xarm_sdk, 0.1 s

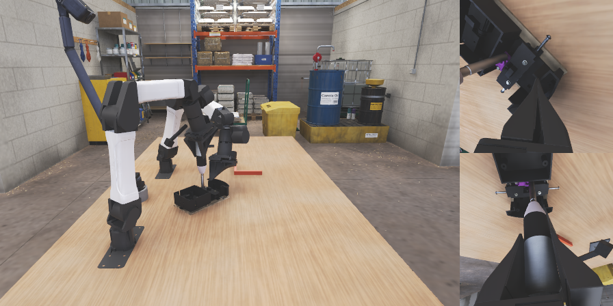R 259 -26 186, 23 33 -92, -81 58 1, 36. L 295 48 67, -12 -40 -91, 27 87 -42, 0. Camera 368 -1014 498, 0 96 -30, 100 -1 -1
right.set_servo_cartesian([259.1, -26.4, 186.1, 179.6, 23.3, -125.8])
right.set_gripper_position(409)
left.set_servo_cartesian([294.7, 47.7, 67.1, -155.4, 0.3, 163.0])
left.set_gripper_position(0)

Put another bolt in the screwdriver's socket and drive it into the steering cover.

right.set_servo_cartesian([259.3, -26.3, 184.0, 179.6, 23.3, -125.8])
right.set_gripper_position(295)
left.set_servo_cartesian([294.7, 47.8, 67.3, -155.5, 0.3, 162.9])
left.set_gripper_position(3)
